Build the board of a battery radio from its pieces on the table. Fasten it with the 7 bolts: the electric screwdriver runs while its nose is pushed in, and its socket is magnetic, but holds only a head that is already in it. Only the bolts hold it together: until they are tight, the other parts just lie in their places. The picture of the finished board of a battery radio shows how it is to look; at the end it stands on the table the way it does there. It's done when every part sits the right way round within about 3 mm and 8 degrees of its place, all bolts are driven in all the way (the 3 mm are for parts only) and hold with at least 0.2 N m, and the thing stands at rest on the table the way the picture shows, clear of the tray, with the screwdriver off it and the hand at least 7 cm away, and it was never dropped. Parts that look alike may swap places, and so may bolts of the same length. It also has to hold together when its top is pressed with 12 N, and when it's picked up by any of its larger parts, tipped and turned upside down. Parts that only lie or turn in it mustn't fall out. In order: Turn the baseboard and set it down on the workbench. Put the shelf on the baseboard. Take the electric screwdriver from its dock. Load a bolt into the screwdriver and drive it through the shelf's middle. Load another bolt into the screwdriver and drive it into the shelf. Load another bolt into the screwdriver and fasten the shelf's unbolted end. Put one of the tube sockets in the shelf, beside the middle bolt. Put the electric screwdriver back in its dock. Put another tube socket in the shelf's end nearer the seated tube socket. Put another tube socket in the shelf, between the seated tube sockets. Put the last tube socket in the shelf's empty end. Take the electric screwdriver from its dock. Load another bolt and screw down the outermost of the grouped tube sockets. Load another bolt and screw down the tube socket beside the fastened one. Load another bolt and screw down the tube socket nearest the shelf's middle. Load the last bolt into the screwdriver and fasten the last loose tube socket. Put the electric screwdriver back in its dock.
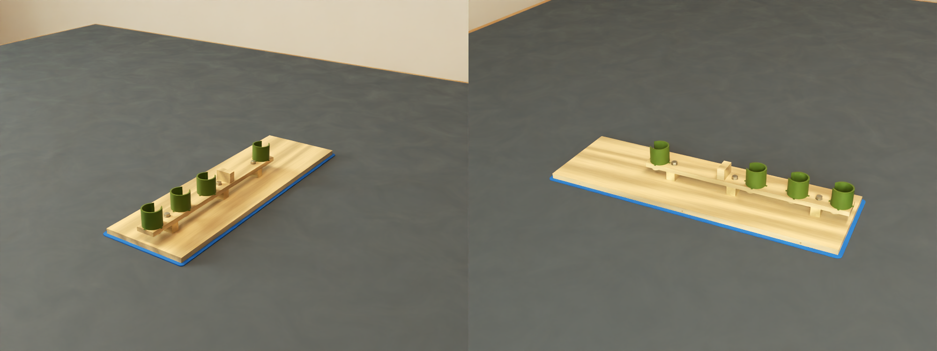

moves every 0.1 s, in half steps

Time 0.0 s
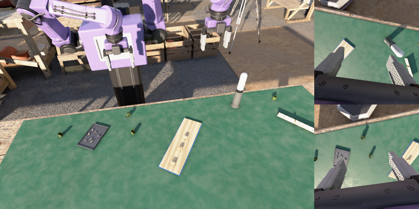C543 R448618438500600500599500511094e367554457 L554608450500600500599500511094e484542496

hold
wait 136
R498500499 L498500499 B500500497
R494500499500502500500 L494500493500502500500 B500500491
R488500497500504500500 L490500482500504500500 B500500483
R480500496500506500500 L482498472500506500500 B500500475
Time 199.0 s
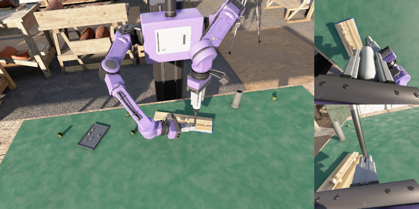C543 R528676393595526519520499402001e432624443 L528637393500600500435500424032e571574465

L500500500500540500500
L498500500500570500500
L498500502500590500500
L500500502500598502500
L500500502500600502500
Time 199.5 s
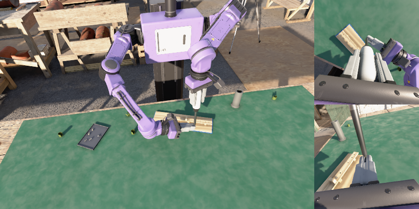C543 R528676393595526519520499402001e432624443 L528637393501600500409501458032e572575464

R500498502 L500500502500602502500
L498500502500602500500
L498498502500602500500
L498498502500600500500
L498498502500600500500e517526488
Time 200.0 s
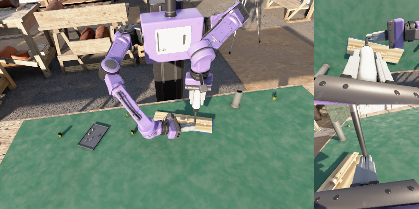C543 R528676393595525519519499402001e432624443 L528637393500600500402500520032e576579462

L500498502502600500500
L500500502502590500500
L500500500502560502500
L500500500500532502500
hold
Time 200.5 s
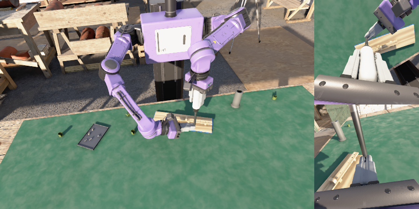C543 R528676393595525519519499402001e432624443 L529638393500600500431500572032e578583460

L500498502
L500496502500500500500
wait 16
L500496500
hold
hold
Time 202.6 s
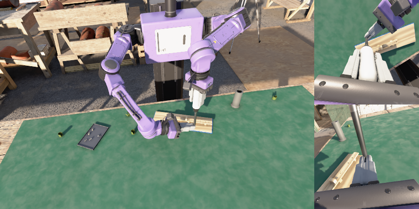C543 R528676393595525519520499402001e432624443 L529637393500600500432500573032e578583460

L500496502
hold
hold
hold
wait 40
R500500500500500502514
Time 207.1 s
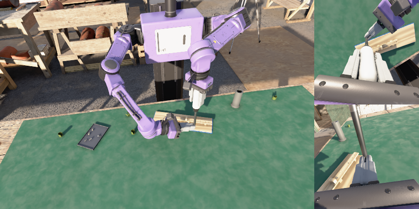C543 R528676393595525519520499402001e432624443 L529637393500600500432500573032e578583460

R500500500500500502508
hold
hold
hold
L500496500
R498498500 L500492500
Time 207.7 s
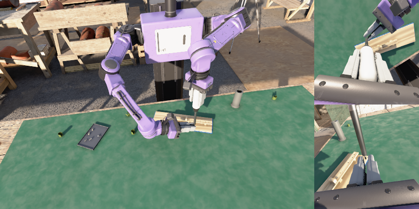C543 R528676393595526519520499402009e432624443 L529637393500600500432500573032e578583460

R492498499 L500484502
R482496498498500500500 L500476502
R462492496494498499500 L497470506500498500500
R440488494484494502500 L493470511500496500500
R418490493465488504500 L483476524500490500500
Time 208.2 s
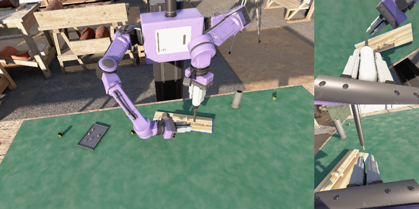C543 R522675392594527519521495402009e429623444 L528633394500600500431500572032e578581461

R402494498443480506500 L474488539500484500500
R385500502421470510500 L459502560500476500500
R375502505400458511500e426472530 L448516577500468500500
R367506506388448512500 L436528592500462500500e506466521
R365508506382438513500 L431536597500460500500
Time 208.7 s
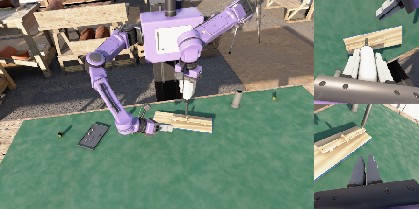C543 R499675393587545519544445429009e415617449 L519635407500600500418500558032e579575464

R360510507384430516500 L436544594502464500500
R362508507386422516500 L445546579502468502500
R360508509390416516500 L461550560502476502500
R360510509394410517500 L475552542500482500500
R360510507400404517500 L488548523
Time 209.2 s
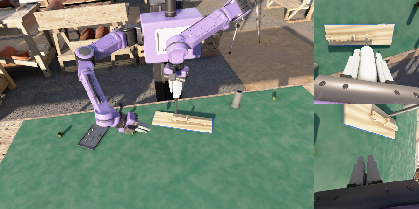C543 R471678394571568517566427515009e403614457 L509645420499600500409500541032e577572466

R358508507404400518500 L495540512500496500500
R358508507410394518500 L498530504
R358508507415390519500e464500538 L500518502
R358508507423386520500 Le500506496
R358506507429382521500e470506535
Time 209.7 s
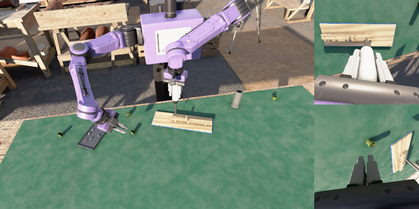C543 R443679395550585515532466589009e395612465 L509650421499600500408499540032e577574465

R356504507435378521500 L500498500e500496496
R362504507443380522500e475508531
R381504505456396519500
R401506503468412517500
R419504501476426514500
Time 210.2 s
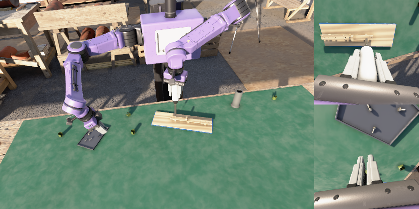C543 R419680396528595512464499593009e390613471 L509650421499600500408499540032e577574465

R427502502478432514500
R433502503483438512500
R435502503485440512500
R437504503487444513500
R437506503489442513500
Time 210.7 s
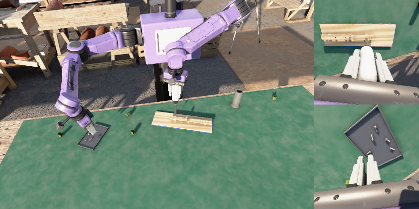C543 R406681397516598510428504569009e388613473 L509650421499600500408499540032e577574465

R435510503489440513500
R435516503491440513500
R445524502493450511500
R462528502495462510500
R480530502
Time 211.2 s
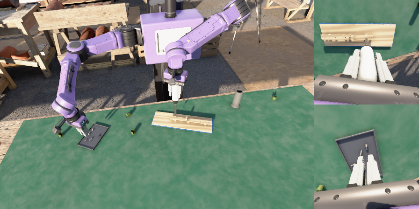C543 R395684397506599508409502542009e387614475 L509650421499600500408499540032e577574465

R490528501
R498520500
R500512500
R500506500
hold
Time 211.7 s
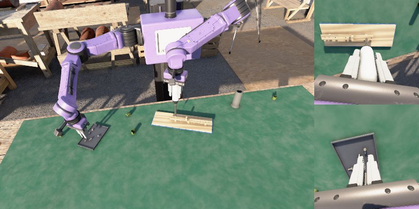C543 R394688397504600508407501538009e387615474 L509650421499600500408499540032e577574465

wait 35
R500502500
R500504502 L502502500
R500510502 L502506502
R500516502 L504510502
R500520502 L502510502
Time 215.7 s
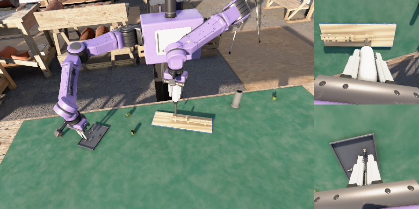C543 R394690397504600508407501538009e387615474 L509651421499600500408499540032e577575465

R500522500 L502510500
R500520500 L500510500
R500518502 L500508502
R502514502 L500508502
R502510502
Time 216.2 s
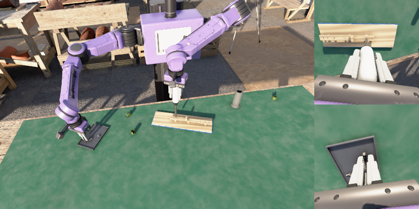C543 R394694397504600508407501538009e388616474 L509653421499600500408499540032e577575465

hold
R500502500
R500502500500500500503
R500502500500500500503
R500502500500500500495 L500500500
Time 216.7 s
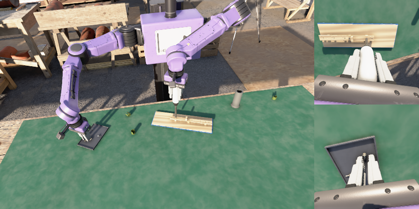C543 R394694397504600508408501538012e388617474 L509654421499600500408499540032e577575465

hold
R500502500500500500495
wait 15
L500500500
L500502500
L500506500
L500508500
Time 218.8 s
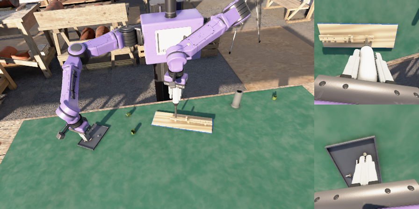C543 R394694397504600508408501538001e388617474 L509654421499600500408499540032e577576464

L500510500
L500510500
hold
hold
L502508500
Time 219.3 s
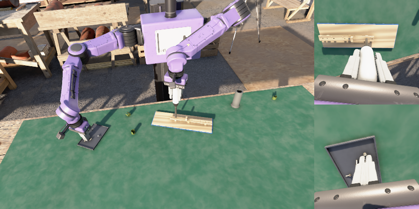C543 R394694397504600508408501538001e388617474 L509655421499600500408499540032e577576464

hold
L500508502
hold
L498508500
L500508498
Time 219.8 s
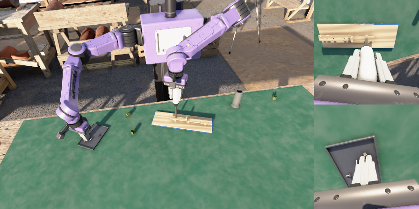C543 R394694397504600508408501538001e388617474 L509655421499600499408500540032e577576464

hold
L502508500
hold
L500508502
hold
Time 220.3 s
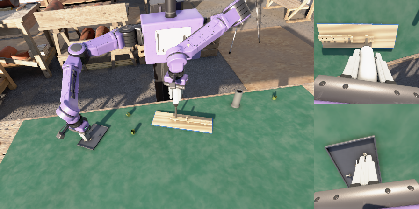C543 R394694397504600508408501538001e388617474 L509655421499600500408499540032e577576464

L498508500
hold
L500508500
hold
hold
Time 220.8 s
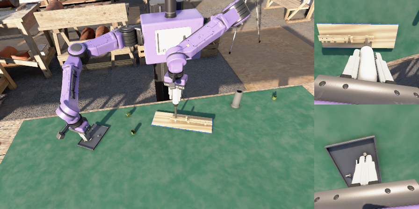C543 R394694397504600508408501538001e388617474 L509656421499600500408500540032e577576464

hold
hold
L500508500
hold
hold
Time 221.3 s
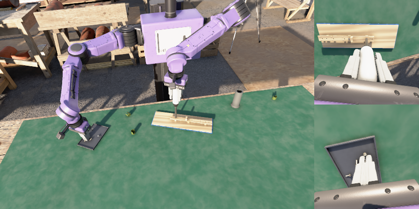C543 R394694397504600508408501538001e388617474 L509656421499600500408499540032e577576464

L500508500
hold
L500508500
hold
L500508500
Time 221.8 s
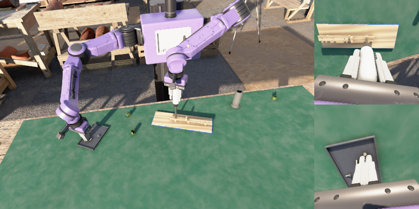C543 R394694397504600508408501538001e388617474 L509656421499600500408499540032e577576464

hold
L500508500
hold
hold
hold
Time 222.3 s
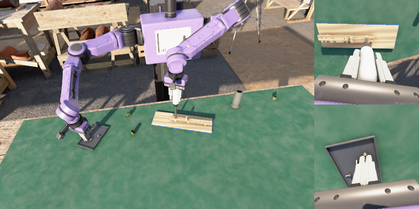C543 R394694397504600508408501538001e388617474 L509656421499600500408499539032e577576464

hold
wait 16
R500500500
R500496500 L500504500
R500492500 L502502500
R500480500 L506498501502500504500
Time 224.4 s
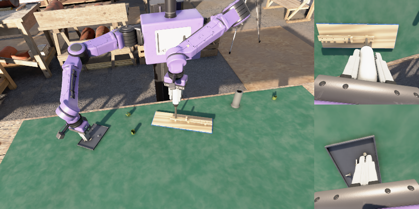C543 R394694397504600508407501538001e388616474 L509656421499600500408499540032e577576464

R502468500 L512498497503500510500
R508456499500508498500 L527500495506500521500
R520448498502518496500 L537504492509500531500
R542452499505536490500 L547506491510500539500
R569458497509556487500 L549510489512500541500
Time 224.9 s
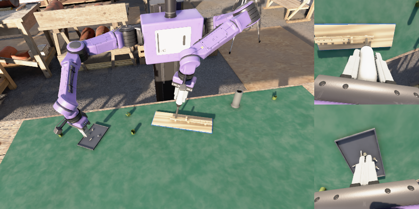C543 R398685397507599508412503548001e387614475 L515656420482598504410482540032e588579464

R597472498516582484500 L549512489512500541500
R619482497522602480500e512494479 L547512489512500539500
R635492496529618477500 L541502492509500531500
R647494496537624476500 L533486493506500523500
R651496496545626477500 L523466494503500510500e529510513
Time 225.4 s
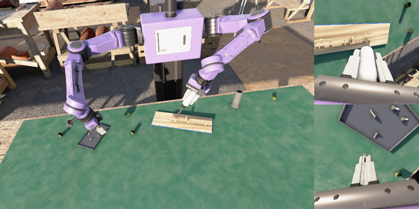C543 R419682396526596512459500591001e390612471 L523657418461591510417460538032e606589467

R655496497551626477500 L517450492502496502500
R655496497558624480500 L514440483503490492500
R653494496564620481500 L513430471504484484500
R651492496573616480500 L511424455505474474500
R651492496577614480500e536504462 L510418441504464466500
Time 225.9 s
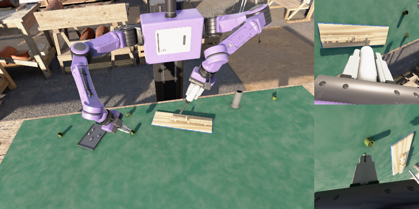C543 R450681396551585516536463585001e396611463 L526646414465593509412464531032e604584468

R651494496583610481500 L508414428502456460500
R651494496588604483500 L509416420501450456500
R651494496594600484500 L508426424499452458500
R649494496600594485500 L507442432496456461500
R648492494604590485500 L506468448495464469500
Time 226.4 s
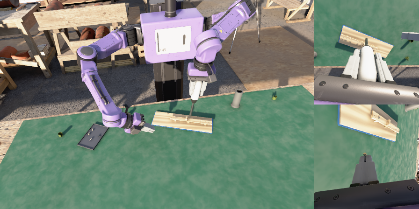C543 R482680395574565519566425499001e406612455 L528630399492600503400492499032e582574466

R645492495606582485500e561524460 L504488462494474477500
R627492496596568486500 L502504478495484487500
R605494497582554489500 L501512488
R587494497569542491500 L500514496
R577494498563536493500 L500516500
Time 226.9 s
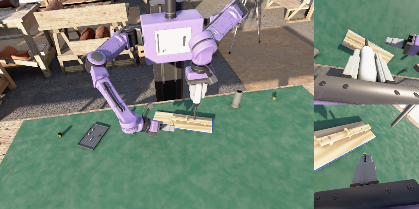C543 R505678394586547520546443432001e417616448 L528631395499600500401499489032e574576465

R570496500559530492500 L500512500
R567496497555526492500 L502508500
R563496497551524493500 L502506500
R562496499551522493500
R564494499555522494500 L500502502
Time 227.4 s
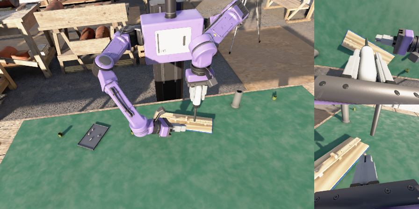C543 R519677394592535520530472409001e425620445 L529633395499600500401499489032e575576464

R566494499557522492500
R557496498549518493500
R542498499537514496500
R524498499522508498500
hold
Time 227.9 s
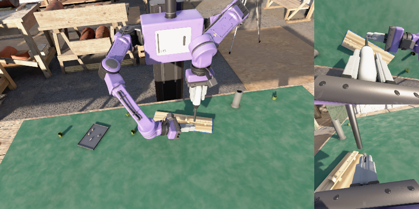C543 R528677393595526519520499402001e432623443 L529633395499600500401499489032e575576464

hold
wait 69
L500500500
L502502498
L502506496
L503510492
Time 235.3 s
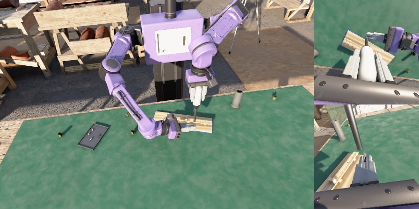C543 R528677393595526519520499402001e432623443 L529634394499600500401499489032e575577464

L503514492
L503516494
L502514496
L502510498
L500506500
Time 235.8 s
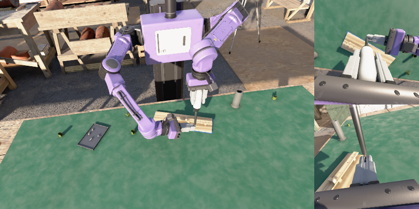C543 R528677393595526519520499402001e432623443 L529637393499600500401499489032e575578463

L498502500
hold
L500500498
L502500500
L504500502
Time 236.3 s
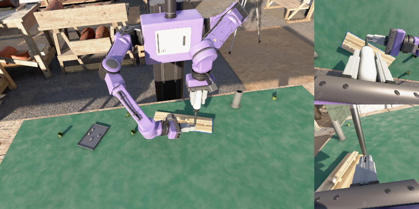C543 R528677393595526519520500402001e433623443 L529637393499600500401500489032e574579463

L504500504
L500500504
hold
R498496500500500498500 L496500500500500498500
hold
